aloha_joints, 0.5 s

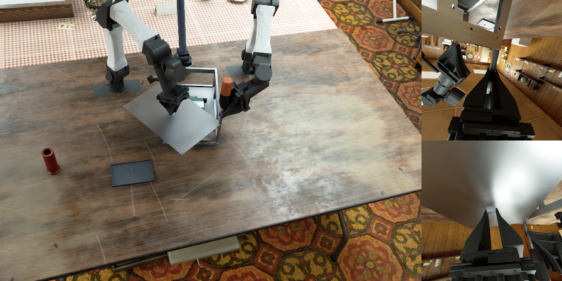R joints 28 -1 103 49 88 -4, 366 -137 900, 41 25 -88, -52 85 0, 17. L joints 20 7 116 -9 40 -18, 443 32 925, 29 -92 -27, 95 31 -1, 11. Camera 1401 -410 2071, -58 25 -78, 29 95 9
[0.349, 0.126, 2.023, -0.153, 0.703, -0.323, 0.14, 0.480, -0.020, 1.806, 0.852, 1.535, -0.063, 0.23]

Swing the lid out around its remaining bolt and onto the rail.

[0.349, 0.126, 2.023, -0.153, 0.703, -0.322, 0.13, 0.463, -0.010, 1.796, 0.851, 1.514, -0.101, 0.10]
